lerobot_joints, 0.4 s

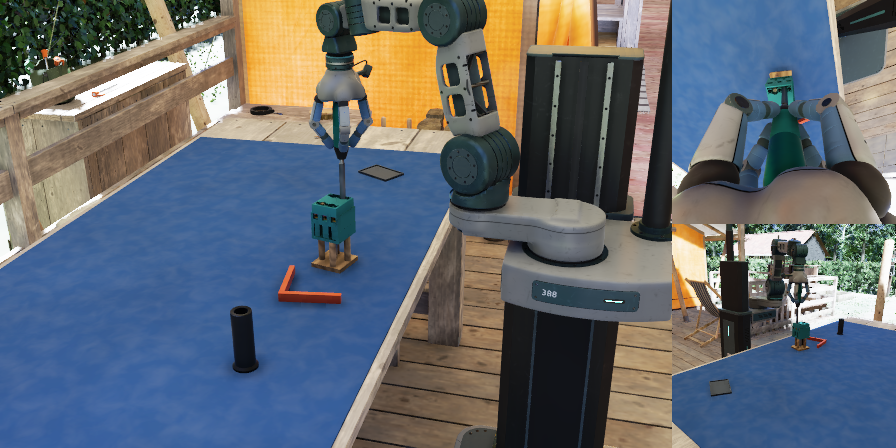R joints 91 26 8 95 -1 77 -141, -103 -487 287, 0 0 -100, 91 42 0, 28, tips 0 -20 156, 22 0 156, 0 27 157, -24 0 157. Torso joints 572. Base. Camera 1505 34 823, -87 -29 -40, -31 95 -3
{"j1.pos": 90.8, "j2.pos": 26.0, "j3.pos": 8.1, "j4.pos": 95.0, "j5.pos": -0.6, "j6.pos": 76.9, "j7.pos": -141.0, "grip.pos": 17, "thumb_x.pos": 0.0, "thumb_y.pos": -20.2, "thumb_z.pos": 155.8, "index_x.pos": 21.7, "index_y.pos": 0.0, "index_z.pos": 156.5, "middle_x.pos": 0.0, "middle_y.pos": 26.5, "middle_z.pos": 157.0, "ring_x.pos": -24.2, "ring_y.pos": 0.0, "ring_z.pos": 156.8, "t1.pos": 572.5, "forward.pos": 0.0, "left.pos": 0.0, "turn_left.pos": 0.0}

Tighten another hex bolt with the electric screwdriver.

{"j1.pos": 90.7, "j2.pos": 25.9, "j3.pos": 8.2, "j4.pos": 95.2, "j5.pos": -0.4, "j6.pos": 76.5, "j7.pos": -141.2, "grip.pos": 8, "thumb_x.pos": 0.0, "thumb_y.pos": 5.2, "thumb_z.pos": 140.4, "index_x.pos": -18.0, "index_y.pos": 0.0, "index_z.pos": 128.5, "middle_x.pos": 0.0, "middle_y.pos": -14.8, "middle_z.pos": 128.9, "ring_x.pos": 16.0, "ring_y.pos": 0.0, "ring_z.pos": 128.7, "t1.pos": 572.3, "forward.pos": 0.0, "left.pos": 0.0, "turn_left.pos": 0.0}
